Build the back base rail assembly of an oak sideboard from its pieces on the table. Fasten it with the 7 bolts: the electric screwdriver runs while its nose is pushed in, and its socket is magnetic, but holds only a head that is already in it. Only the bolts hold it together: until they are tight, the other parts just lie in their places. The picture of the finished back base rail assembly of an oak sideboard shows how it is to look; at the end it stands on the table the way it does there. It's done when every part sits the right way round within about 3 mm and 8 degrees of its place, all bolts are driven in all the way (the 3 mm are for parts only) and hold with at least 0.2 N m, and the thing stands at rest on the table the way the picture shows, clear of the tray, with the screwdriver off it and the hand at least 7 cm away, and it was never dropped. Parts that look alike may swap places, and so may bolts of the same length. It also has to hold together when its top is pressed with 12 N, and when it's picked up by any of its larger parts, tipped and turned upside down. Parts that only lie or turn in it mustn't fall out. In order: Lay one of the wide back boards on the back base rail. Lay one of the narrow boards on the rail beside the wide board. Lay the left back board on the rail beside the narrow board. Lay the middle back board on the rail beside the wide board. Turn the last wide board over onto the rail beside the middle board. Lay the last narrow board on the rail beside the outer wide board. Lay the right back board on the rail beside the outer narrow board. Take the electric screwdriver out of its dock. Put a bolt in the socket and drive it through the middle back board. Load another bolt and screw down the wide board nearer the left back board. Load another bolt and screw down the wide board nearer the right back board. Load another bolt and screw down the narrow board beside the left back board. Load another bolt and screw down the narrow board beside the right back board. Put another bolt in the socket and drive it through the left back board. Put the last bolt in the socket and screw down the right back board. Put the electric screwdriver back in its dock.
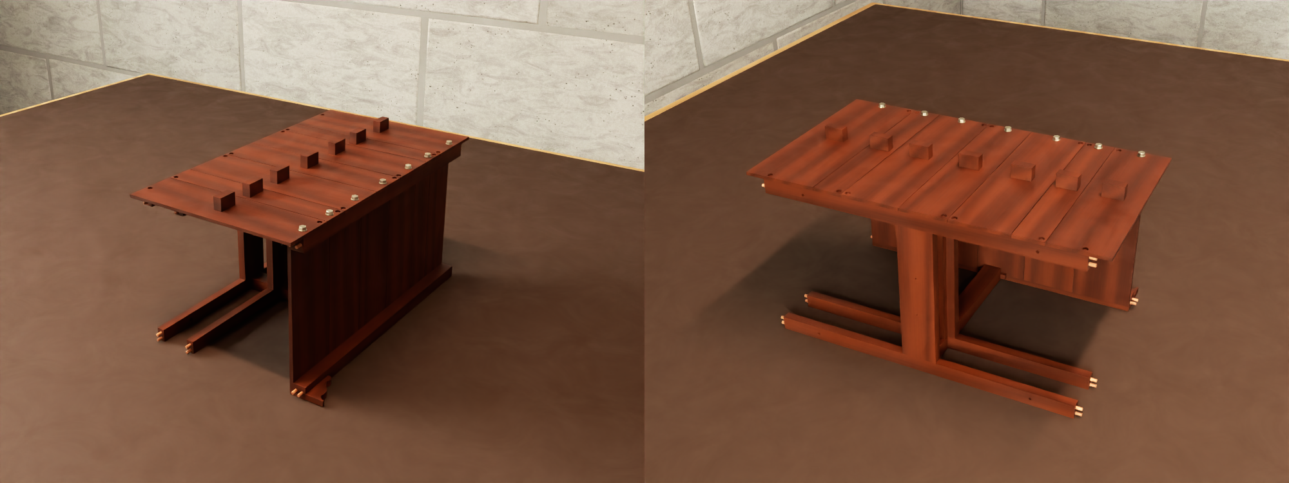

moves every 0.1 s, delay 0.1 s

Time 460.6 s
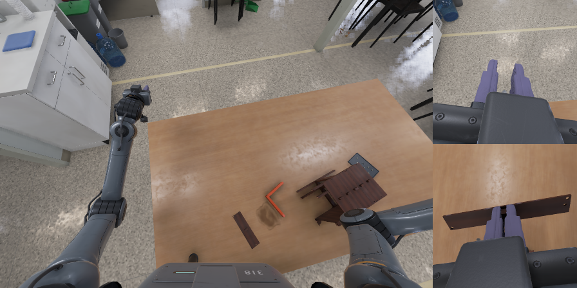C568 R705607280563570533545501411007e615627232 L411634375488548587599516505022e408636242 E500568

B474562502
B475561502
B476558502
B477555502
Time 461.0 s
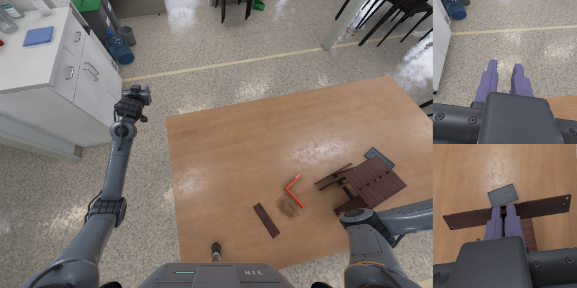C568 R701605281564570532545501410007e611624233 L408631377488548587599516505022e404633243 E500568

B478551502
B480547502
B482543502
B484538501
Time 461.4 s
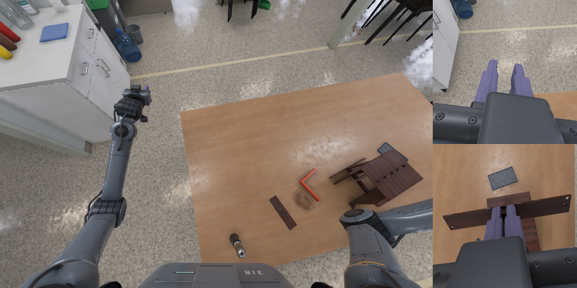C568 R704607280564570532544501410007e613627233 L412633378489548587599516504022e406636245 E500568

B486534501
B488529501
B490524501
B492518501
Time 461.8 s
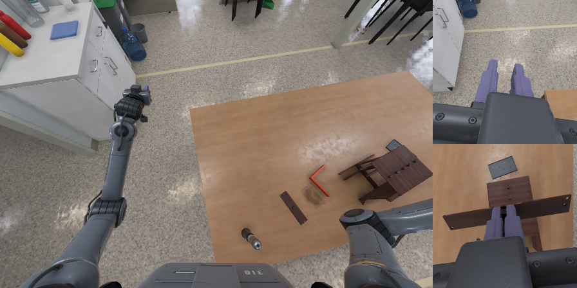C568 R708608283563570532544501410007e616627235 L414634379488548587599516505022e409637245 E500568

B495512501
B497506500
hold
hold
